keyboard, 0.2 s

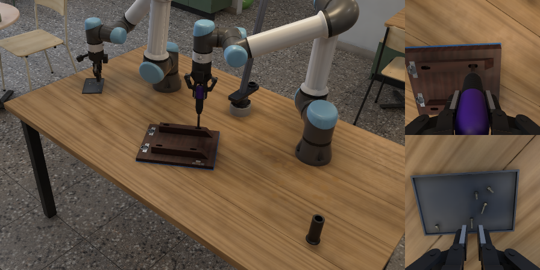R -481 1055 1930, 0 100 0, -3 0 100, 13. L 24 887 1511, -2 100 -1, 98 2 -17, 31. Camera 1866, 2 59 81, 100 -4 0

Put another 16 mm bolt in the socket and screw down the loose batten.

L> f1 x10
